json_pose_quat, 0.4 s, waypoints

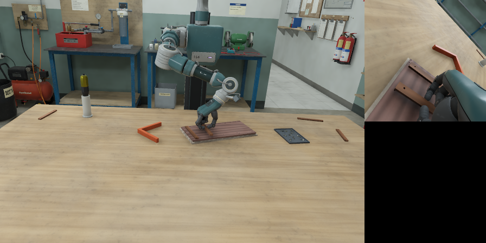R 561 10 23, 0 -2 -100, 33 -94 2, 3, tips 18 34 106, 18 60 107, 6 45 63, -10 43 56, -22 42 51. Base. Camera 1689 -125 527, -92 2 -38, 1 100 4
{"arm": {"position": [0.561, 0.010, 0.023], "rotation": [0.010, 0.986, 0.166, -0.003], "gripper": 0.003, "thumb": [0.018, 0.034, 0.106], "index": [0.018, 0.060, 0.107], "middle": [0.006, 0.045, 0.063], "ring": [-0.010, 0.043, 0.056], "little": [-0.022, 0.042, 0.051]}, "base": [0.000, 0.000, 0.000]}

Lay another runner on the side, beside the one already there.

{"arm": {"position": [0.561, 0.010, 0.020], "rotation": [0.007, 0.986, 0.166, 0.006], "gripper": 0.000, "thumb": [0.018, 0.039, 0.104], "index": [0.020, 0.055, 0.105], "middle": [0.006, 0.044, 0.063], "ring": [-0.011, 0.043, 0.056], "little": [-0.021, 0.042, 0.051]}}
